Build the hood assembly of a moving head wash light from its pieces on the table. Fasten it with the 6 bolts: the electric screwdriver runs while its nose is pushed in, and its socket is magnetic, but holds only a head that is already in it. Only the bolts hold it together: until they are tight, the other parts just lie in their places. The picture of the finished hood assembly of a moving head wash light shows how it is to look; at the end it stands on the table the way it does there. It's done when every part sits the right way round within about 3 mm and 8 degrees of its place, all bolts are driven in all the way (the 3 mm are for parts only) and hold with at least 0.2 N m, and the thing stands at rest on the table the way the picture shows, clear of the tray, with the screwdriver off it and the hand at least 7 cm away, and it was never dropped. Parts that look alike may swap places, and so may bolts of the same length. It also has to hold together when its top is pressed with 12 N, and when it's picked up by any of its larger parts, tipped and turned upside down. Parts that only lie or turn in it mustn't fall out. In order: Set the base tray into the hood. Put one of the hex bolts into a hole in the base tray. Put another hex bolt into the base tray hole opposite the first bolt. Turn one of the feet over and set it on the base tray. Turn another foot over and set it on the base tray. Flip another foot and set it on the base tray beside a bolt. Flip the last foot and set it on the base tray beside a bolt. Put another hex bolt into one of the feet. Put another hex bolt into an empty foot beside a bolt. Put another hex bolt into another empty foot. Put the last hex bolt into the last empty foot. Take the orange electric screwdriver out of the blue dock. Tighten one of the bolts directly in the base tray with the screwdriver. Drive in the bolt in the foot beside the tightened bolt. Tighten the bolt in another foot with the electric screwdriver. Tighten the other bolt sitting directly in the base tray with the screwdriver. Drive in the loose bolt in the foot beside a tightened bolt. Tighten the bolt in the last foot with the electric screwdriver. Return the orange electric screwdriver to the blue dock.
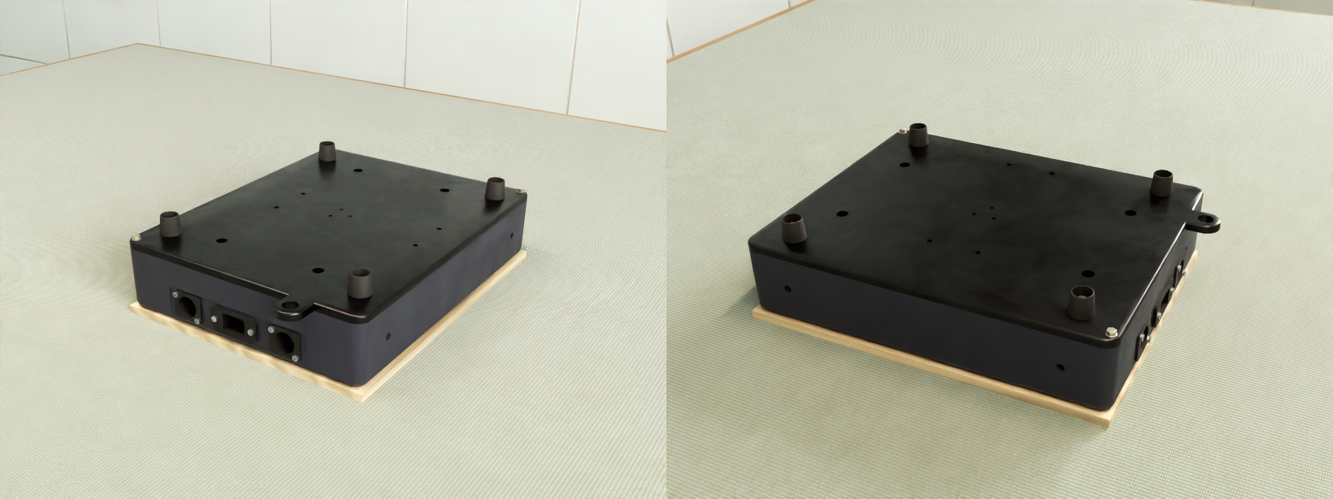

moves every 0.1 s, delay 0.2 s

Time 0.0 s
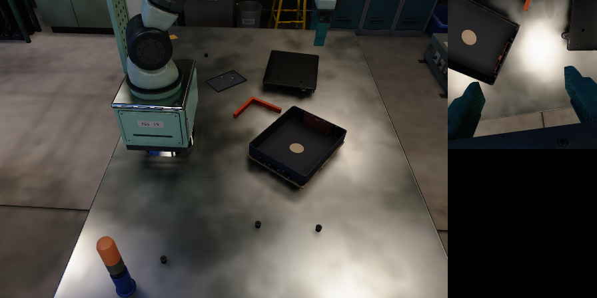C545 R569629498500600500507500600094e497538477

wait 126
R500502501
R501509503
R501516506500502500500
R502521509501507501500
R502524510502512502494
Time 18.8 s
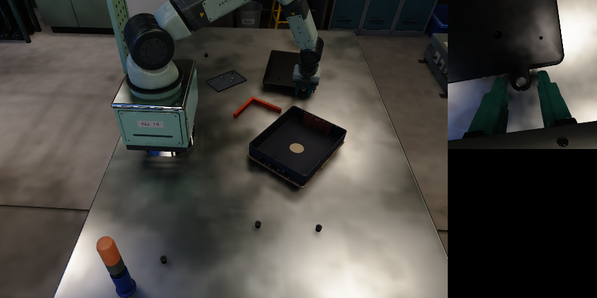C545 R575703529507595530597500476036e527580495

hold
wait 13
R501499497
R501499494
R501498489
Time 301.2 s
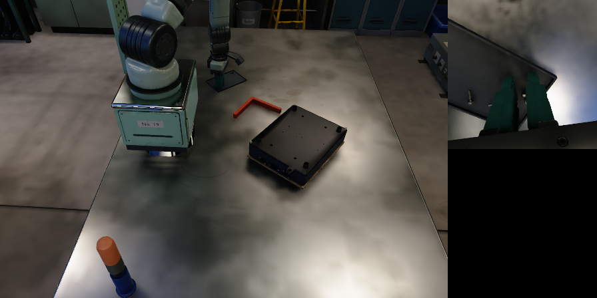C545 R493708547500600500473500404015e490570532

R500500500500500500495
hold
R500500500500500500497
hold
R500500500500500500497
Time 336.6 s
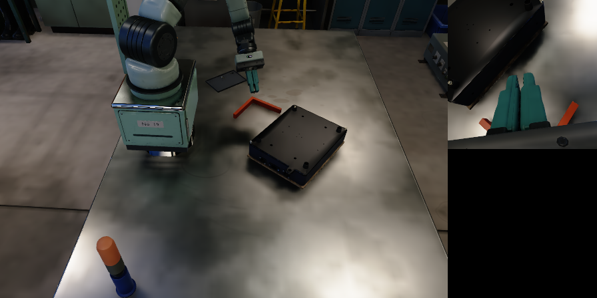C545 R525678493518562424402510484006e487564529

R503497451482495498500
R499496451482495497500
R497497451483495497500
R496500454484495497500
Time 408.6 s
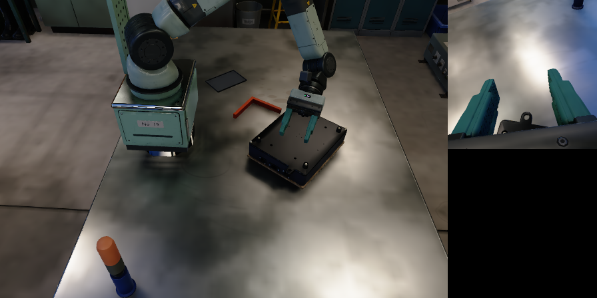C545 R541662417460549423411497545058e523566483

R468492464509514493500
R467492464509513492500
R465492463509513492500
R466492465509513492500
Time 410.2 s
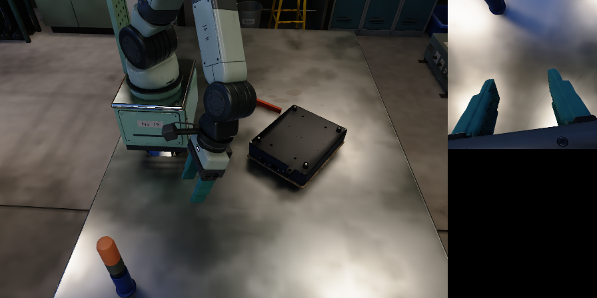C545 R478650365467594489468500595058e483537428

R460495474502513488500
R459496473501513488500
R460498472501513489500
R460500471501512489500
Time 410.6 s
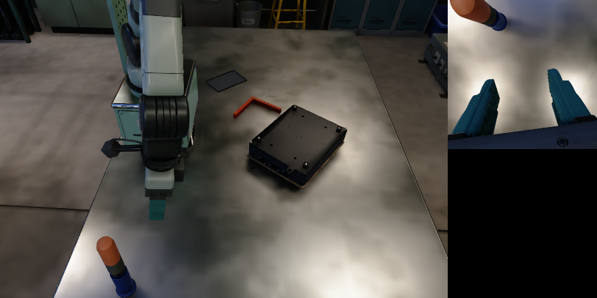C545 R459648352485599499491500600058e466538416

R463503474500509491500
R468505477499507494500
R478510484500504497500
R486515490
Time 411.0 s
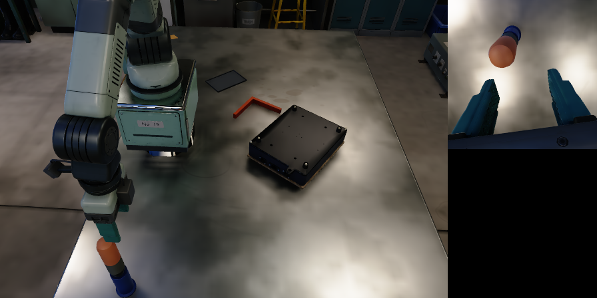C545 R444648342498600501504500600058e456542408

R494511495
R498504499499500500500
hold
hold
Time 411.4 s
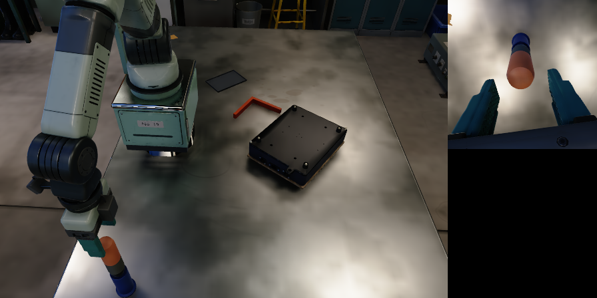C545 R439653338500600500507500600058e452546402

R500500500
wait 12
R500504500
R500511499500501500500
R499518499
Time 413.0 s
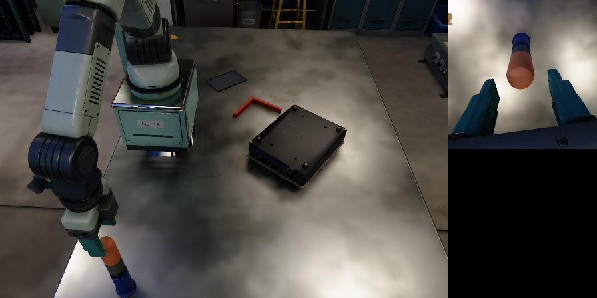C545 R439653338500600500507500600058e452546402

R499522499
R500523499
R500524499
R500520500
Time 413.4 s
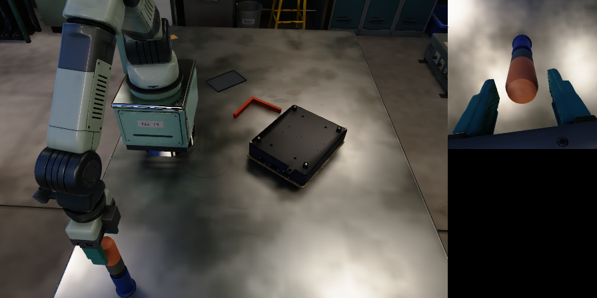C545 R439663337500600500508500600058e452551398

R500517500
R500513500
R500510500500500500460
R500506500500500500460
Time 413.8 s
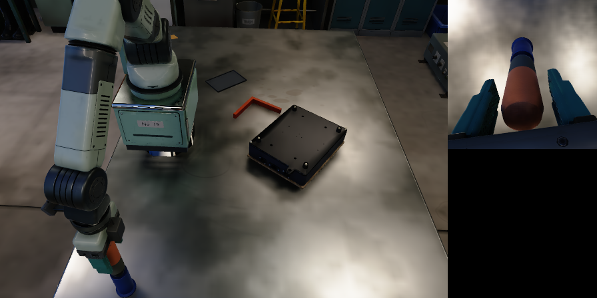C545 R439670337500600500508500600058e451554394

R500502500500500500460
R500500500500500500460
hold
hold
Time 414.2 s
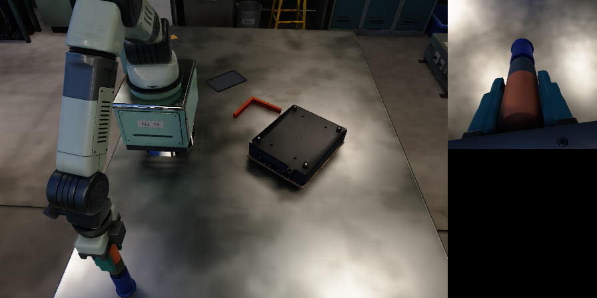C545 R439672337500600500508500600037e451555393

hold
hold
hold
Re492499500
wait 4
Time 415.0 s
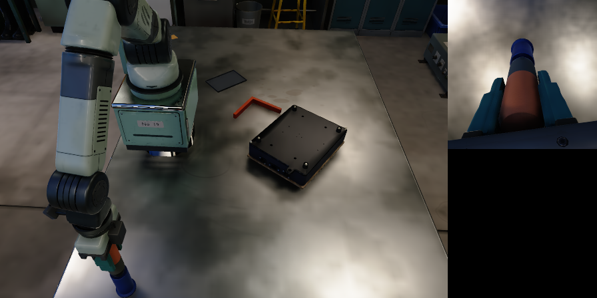C545 R439672337500600500508500600037e449555393

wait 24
R500499500
R500497500500499500500
R500492500
R500485500
R500478500
R499472500
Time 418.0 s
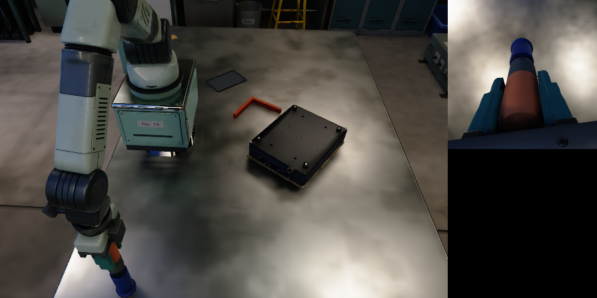C545 R439669337500600500507500600037e449553395

R499467499
R500464499
R504459501
R508457506
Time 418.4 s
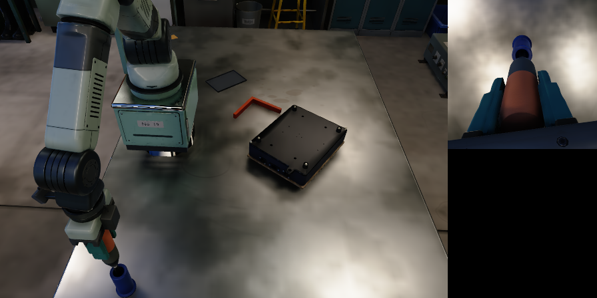C545 R438658337500600500507500600037e449549399

R517461513500501500500
R529472522500502500500
R539482528500502500500
R541490530500503500500
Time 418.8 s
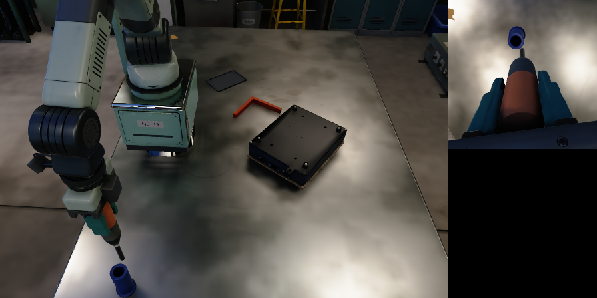C545 R444641341500600500508500600037e451540409

R542493530500503500500
R544494530500503499500
R542495529501503499500
R543495529501502500500
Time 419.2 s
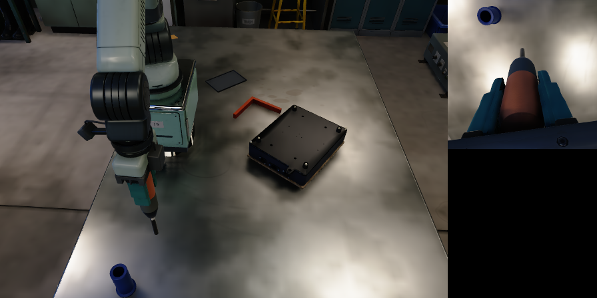C545 R465636356500600500513500599037e459532424

R543495529500502500500
R543496528500503500500
R543497527500503500500
R544497527500503500500
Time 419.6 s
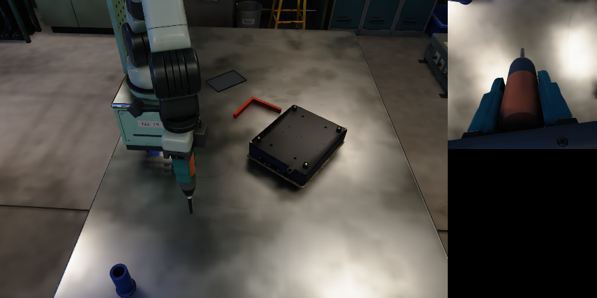C545 R484635369500600500517500599037e463529433

R542497529500503499500
R541498533500502499500
R535499537500502500500
R531500542501503500500
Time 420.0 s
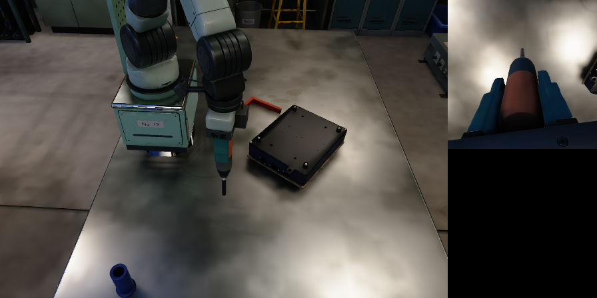C545 R502634382500600500521500598037e467528439

R526501544501503499500
R521502545500503499500
R518502547500503500500
R515504549
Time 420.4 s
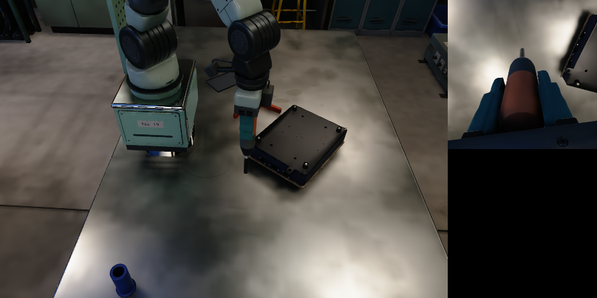C545 R513635399500600500525500597037e468527444

R511505551501502500500
R508505551501503500500
R506506551500503500500
R503507550500503500500
